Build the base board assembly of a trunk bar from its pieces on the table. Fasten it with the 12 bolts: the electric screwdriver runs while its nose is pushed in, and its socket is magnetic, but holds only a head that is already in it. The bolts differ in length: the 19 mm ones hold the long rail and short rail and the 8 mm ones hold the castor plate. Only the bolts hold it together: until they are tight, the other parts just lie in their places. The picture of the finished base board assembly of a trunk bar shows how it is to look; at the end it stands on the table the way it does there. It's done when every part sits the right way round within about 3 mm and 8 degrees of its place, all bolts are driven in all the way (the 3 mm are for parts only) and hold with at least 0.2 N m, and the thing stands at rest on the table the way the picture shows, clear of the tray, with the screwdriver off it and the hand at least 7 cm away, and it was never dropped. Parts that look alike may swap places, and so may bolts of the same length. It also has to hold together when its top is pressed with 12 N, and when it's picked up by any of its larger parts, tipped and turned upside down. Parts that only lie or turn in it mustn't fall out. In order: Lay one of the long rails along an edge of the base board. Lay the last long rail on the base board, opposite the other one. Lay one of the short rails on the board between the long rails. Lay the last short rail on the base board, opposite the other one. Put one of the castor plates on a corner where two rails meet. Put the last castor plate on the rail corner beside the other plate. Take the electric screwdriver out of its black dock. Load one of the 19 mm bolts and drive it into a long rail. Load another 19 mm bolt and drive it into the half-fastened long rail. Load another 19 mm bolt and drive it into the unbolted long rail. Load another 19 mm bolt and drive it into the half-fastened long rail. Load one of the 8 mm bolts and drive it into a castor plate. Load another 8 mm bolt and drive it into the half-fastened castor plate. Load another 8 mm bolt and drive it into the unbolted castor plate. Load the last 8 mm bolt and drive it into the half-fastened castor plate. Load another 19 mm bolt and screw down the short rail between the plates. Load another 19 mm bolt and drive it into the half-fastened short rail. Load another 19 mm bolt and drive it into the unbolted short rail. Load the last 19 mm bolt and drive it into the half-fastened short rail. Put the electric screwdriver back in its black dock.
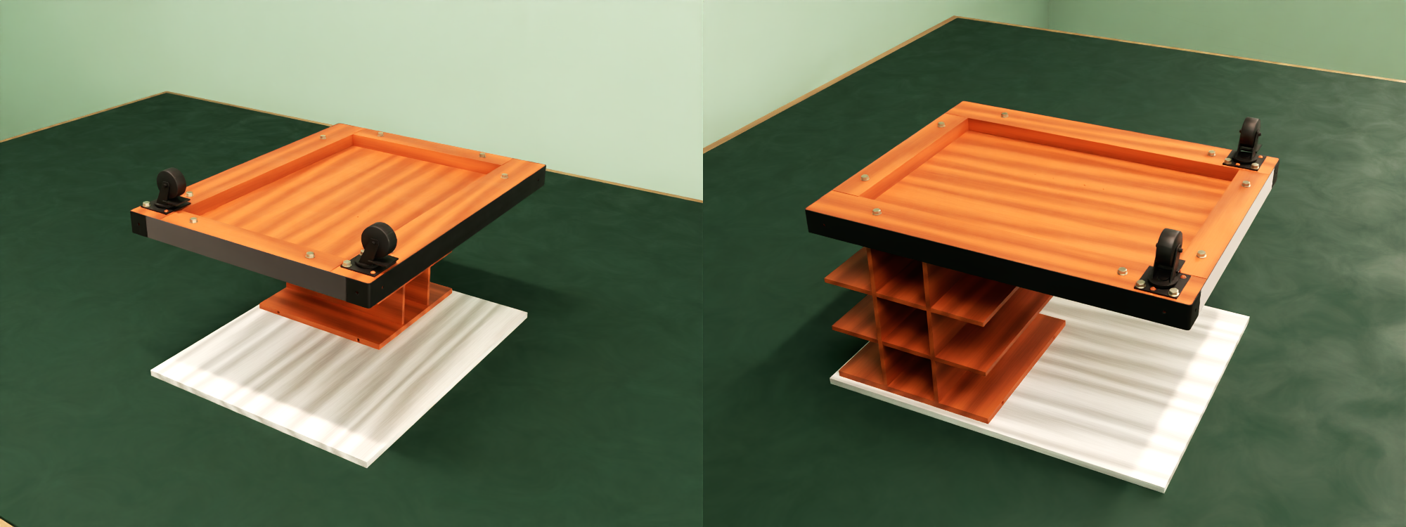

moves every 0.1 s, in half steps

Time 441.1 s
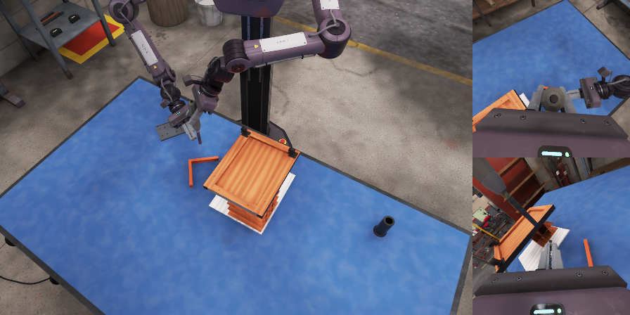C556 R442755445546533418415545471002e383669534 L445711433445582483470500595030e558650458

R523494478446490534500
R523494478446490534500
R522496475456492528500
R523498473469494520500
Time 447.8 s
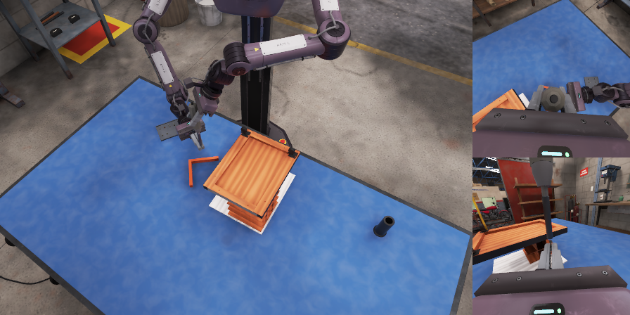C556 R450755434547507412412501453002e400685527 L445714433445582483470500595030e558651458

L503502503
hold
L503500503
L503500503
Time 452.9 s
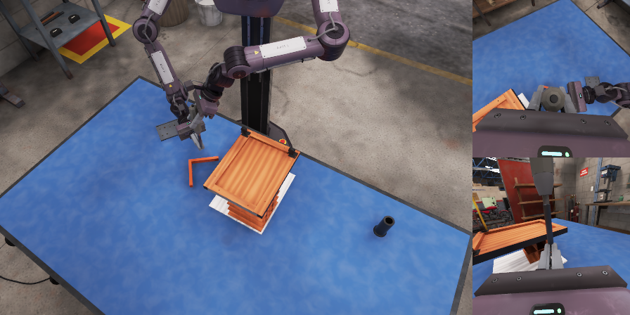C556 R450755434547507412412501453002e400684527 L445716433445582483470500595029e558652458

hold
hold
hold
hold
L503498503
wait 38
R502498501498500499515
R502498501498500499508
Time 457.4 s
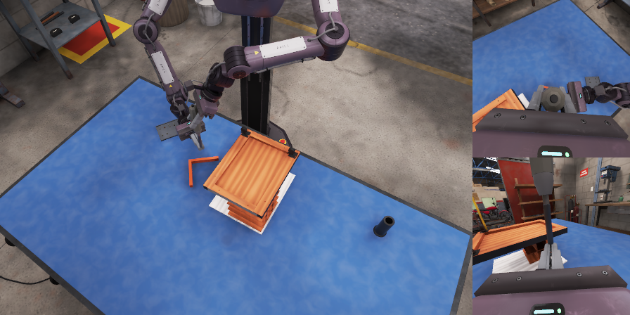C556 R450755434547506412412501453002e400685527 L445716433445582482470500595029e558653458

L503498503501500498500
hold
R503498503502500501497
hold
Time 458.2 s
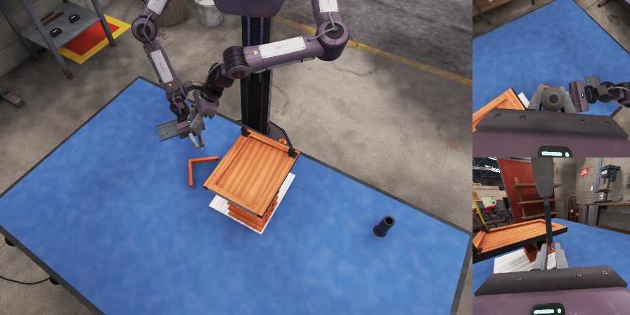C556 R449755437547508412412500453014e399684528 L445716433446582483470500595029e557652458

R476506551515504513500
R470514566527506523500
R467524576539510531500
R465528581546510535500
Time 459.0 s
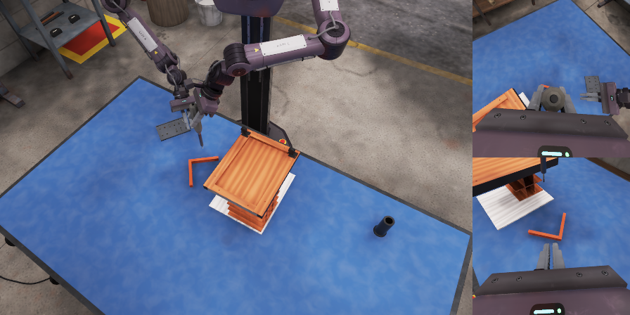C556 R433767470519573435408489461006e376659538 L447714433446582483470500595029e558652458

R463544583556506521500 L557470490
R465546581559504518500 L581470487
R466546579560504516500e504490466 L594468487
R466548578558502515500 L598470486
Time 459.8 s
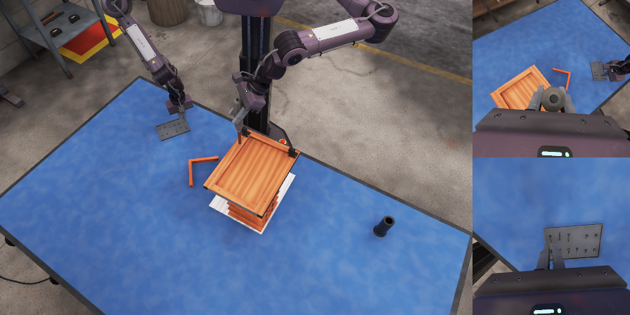C556 R420788498500600499409500458006e380659527 L486703427445582483470500595029e590644466

R500536506 L600486486
R502524501 L600492488
R501514502 L600496488e556480544
L600498486
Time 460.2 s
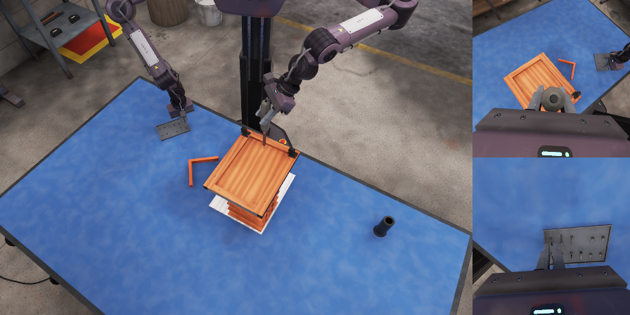C556 R420793499500600501409501458006e382663525 L508702423445582483470500595029e605640477

R499500502 L596500485
L592504486
L583506487
L564502490
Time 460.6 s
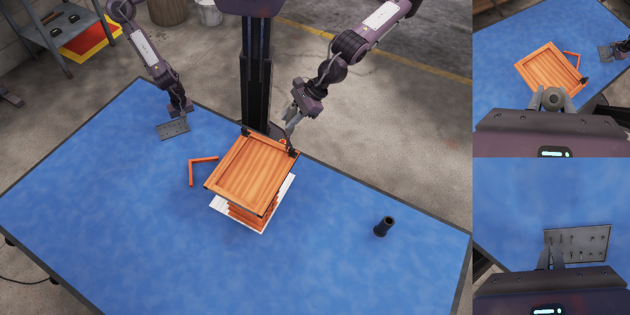C556 R420793498500600500409500458006e382663525 L525703420445582483470500595029e614638487

L541500496
L519498499
L506498502
hold
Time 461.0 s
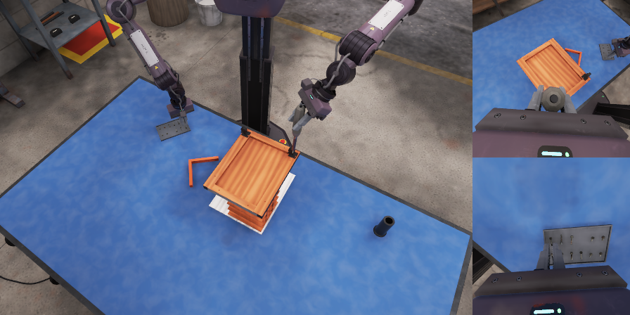C556 R420793498500600500409500458006e382663525 L531704419445582483470500595029e616637489

hold
L499496504
hold
hold
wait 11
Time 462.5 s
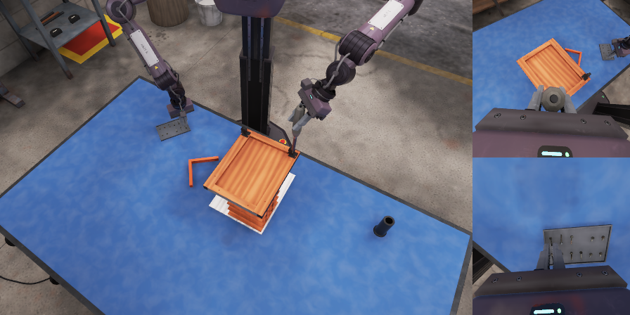C556 R420793498500600500409500458006e382663525 L531703419445582483470500595029e616637489

hold
hold
hold
hold
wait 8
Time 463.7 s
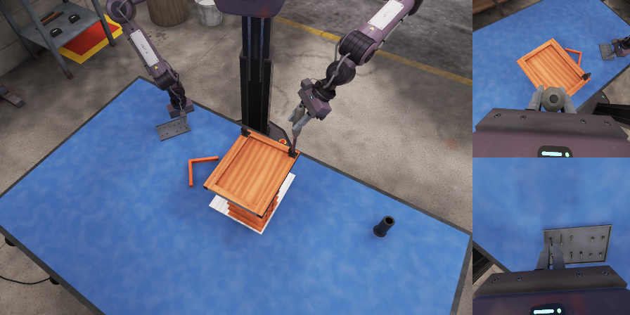C556 R420793498500600500409500458006e382663525 L531703419445582483470500595029e616637489

hold
hold
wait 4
L499502504
L499510504
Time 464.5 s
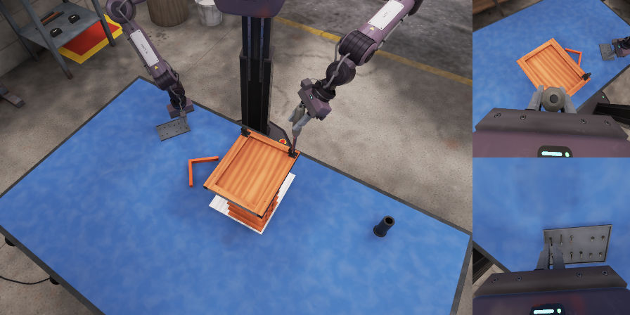C556 R420793498500600500409500458006e382663525 L531704419445582483470500595029e616637489

L499524504499500502500
L499536504
L497534503
L499522504
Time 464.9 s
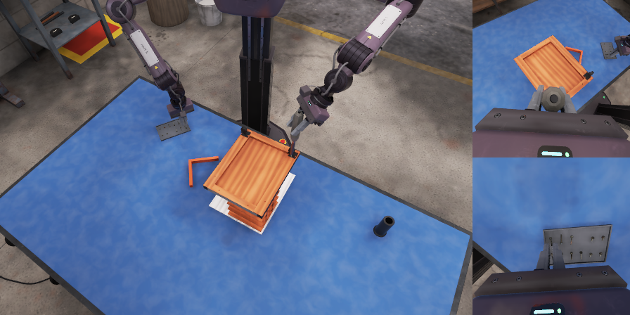C556 R420793498500600500409500458006e382663525 L530711419445581483470500595029e615639489

L499510504
R499500502 L498504506
L499500504
hold
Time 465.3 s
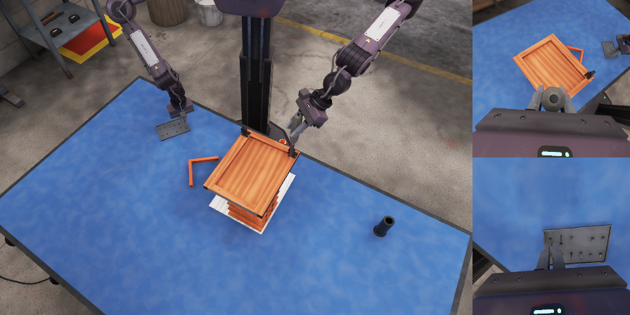C556 R420793498500600500409500458006e382663525 L530713419445582483470500595029e615640489

hold
hold
hold
hold
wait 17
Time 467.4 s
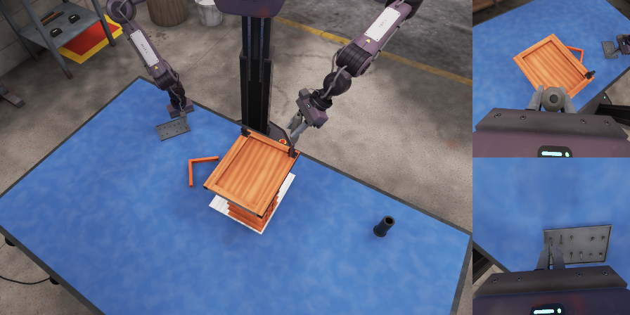C556 R420793498500600500409500458006e382663525 L530713419445582483470500595029e615640489

hold
hold
hold
hold
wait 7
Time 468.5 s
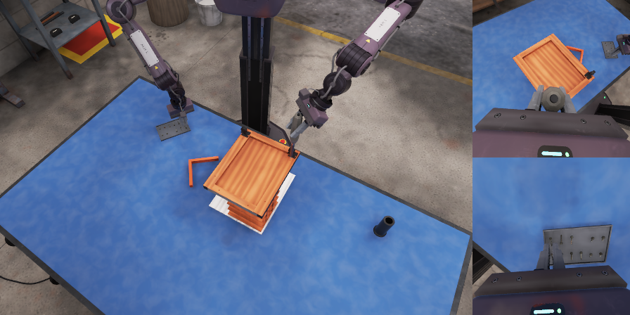C556 R420793498500600500409500458006e382663525 L530713419445582483470500595029e615640489

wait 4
L499502504
L499510504
L499510504
L501506504
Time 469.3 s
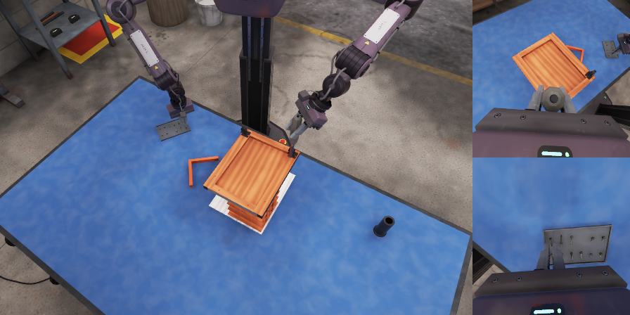C556 R420793498500600500409500458006e382663525 L530715419445581483470500595029e615641488

L501504504
L501502504
hold
L501498504
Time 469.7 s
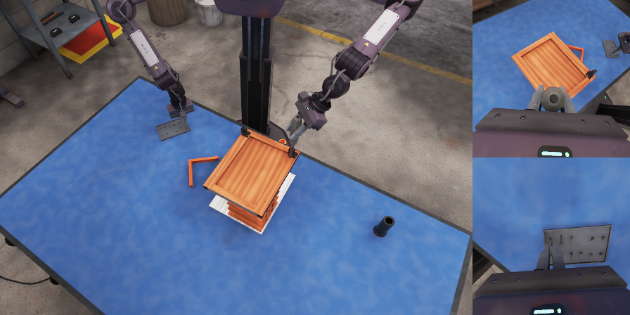C556 R420793498500600500409500458006e382663525 L530716420445582483470500595029e615641489

hold
L499498504
L497498503
L496498499
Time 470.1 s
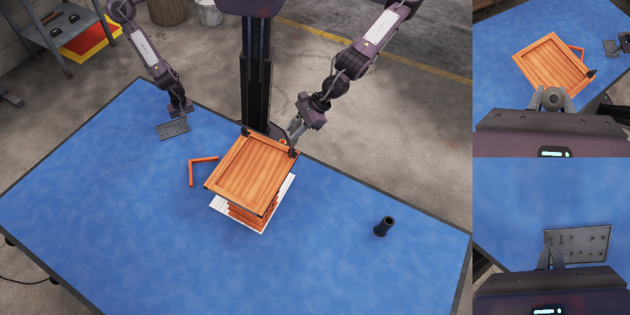C556 R420793498500600500409500458006e382663525 L530717420445582483470500595029e615641489

L499498498
L502496499
L505496504499500502500
L505496506
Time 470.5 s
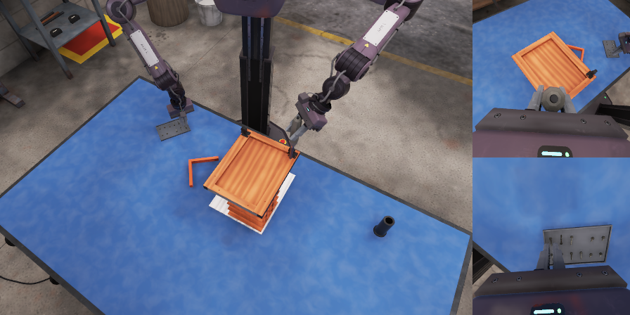C556 R420793498500600500409500458006e382663525 L530717419444581483470500595029e615641488

L500498506
hold
L497498503
hold
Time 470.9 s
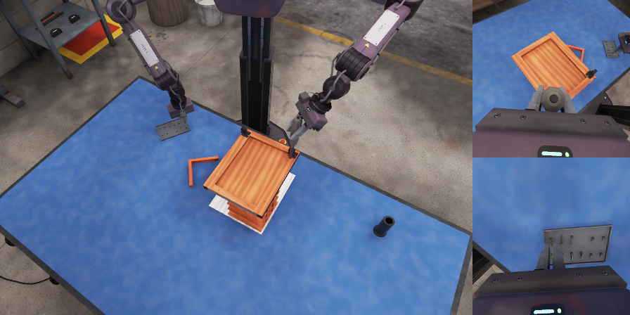C556 R420793498500600500409500458006e382663525 L530717420444581483470500595029e615641489

hold
hold
hold
hold
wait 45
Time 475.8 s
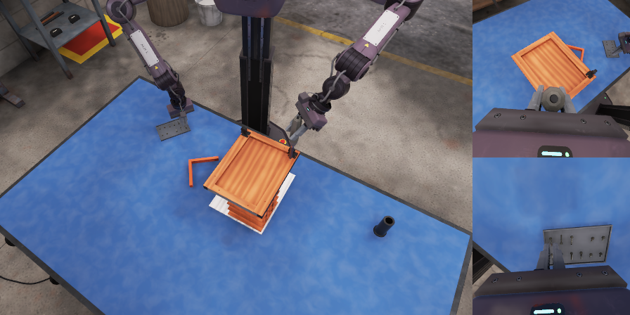C556 R420793498500600500409500458006e382663525 L530717420444581483470500595029e615641489

hold
hold
hold
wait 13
L499500504
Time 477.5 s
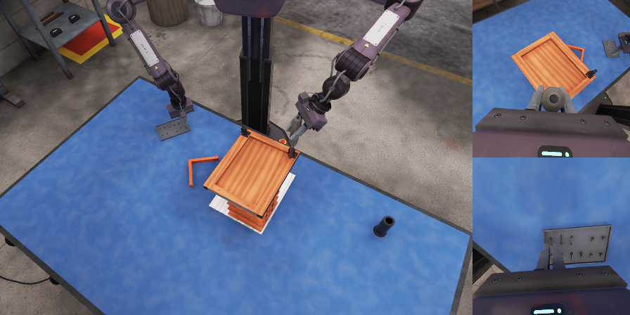C556 R420793498500600500409500458006e382663525 L530717420444581483470500595029e615641489

L499508504
L499512502
L499510502
L499506504
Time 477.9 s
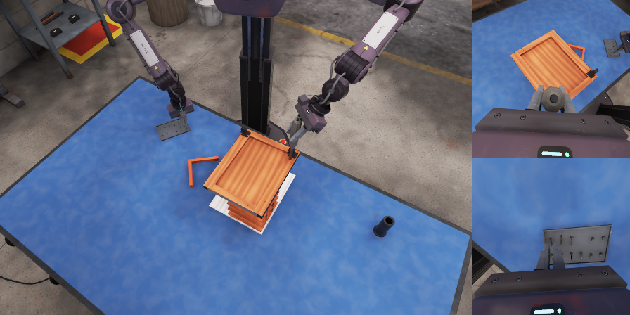C556 R420793498500600500409500458006e382663525 L530719419444581483470500595029e614642488

L499508504
L499512504
L499512504
L499512504
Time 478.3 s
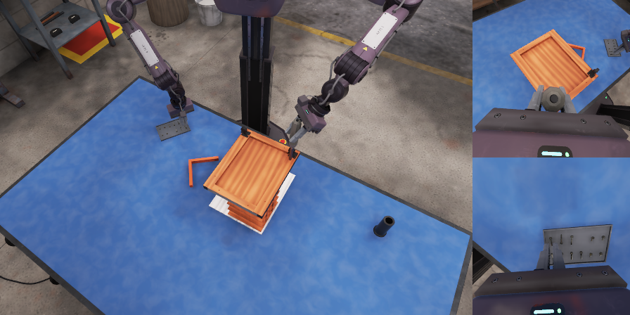C556 R420793499500600500409500458006e382663525 L530720420445581483470500595029e614642488

hold
hold
L499510504
hold
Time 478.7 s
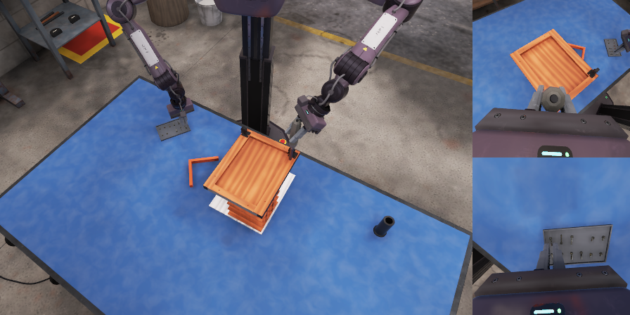C556 R420793499500600500409500458006e382663525 L530720419445582483470500595029e614642488

hold
hold
hold
hold
